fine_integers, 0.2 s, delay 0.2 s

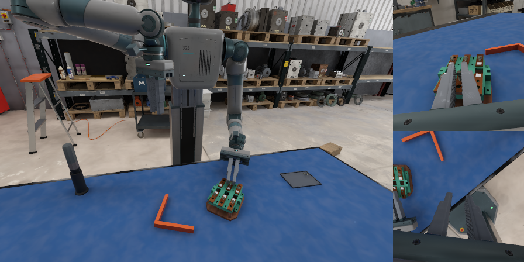R 456 -229 338, 0 1 -100, -77 -64 0, 24. L 584 33 75, 85 -49 -20, -50 -87 3, 11. Base. Camera 1069 -254 551, -86 24 -44, 25 97 4
45559,-22948,33784,-28429,13268,74,2430,58440,3269,7500,21251,-5419,17292,1065,0,0,0

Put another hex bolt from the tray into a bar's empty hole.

45552,-22944,33781,-28432,13270,67,2430,58427,3210,6895,21219,-5368,17273,0,-5,2,-3
